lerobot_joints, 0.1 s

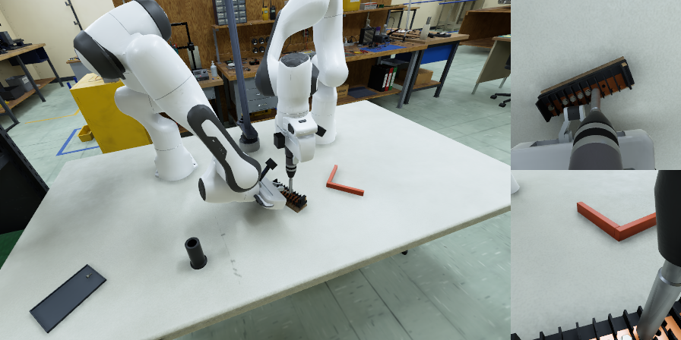R joints -9 37 37 137 97 45 8, 395 -9 812, -13 92 -37, 99 14 1, 0. L joints -76 -6 119 137 9 39 -54, 424 23 954, 0 -1 -100, 100 0 0, 35. Camera 993 -254 1360, -78 21 -59, 31 95 -7
{"right_j1.pos": -8.6, "right_j2.pos": 36.9, "right_j3.pos": 36.6, "right_j4.pos": 137.5, "right_j5.pos": 97.3, "right_j6.pos": 45.5, "right_j7.pos": 8.3, "right_grip.pos": 0, "left_j1.pos": -76.4, "left_j2.pos": -6.4, "left_j3.pos": 119.4, "left_j4.pos": 137.3, "left_j5.pos": 9.4, "left_j6.pos": 39.4, "left_j7.pos": -54.0, "left_grip.pos": 44}

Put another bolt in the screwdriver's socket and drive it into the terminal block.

{"right_j1.pos": -8.4, "right_j2.pos": 37.3, "right_j3.pos": 36.5, "right_j4.pos": 137.3, "right_j5.pos": 97.5, "right_j6.pos": 45.2, "right_j7.pos": 8.1, "right_grip.pos": 0, "left_j1.pos": -76.5, "left_j2.pos": -6.7, "left_j3.pos": 119.5, "left_j4.pos": 137.3, "left_j5.pos": 9.7, "left_j6.pos": 39.4, "left_j7.pos": -54.4, "left_grip.pos": 0}
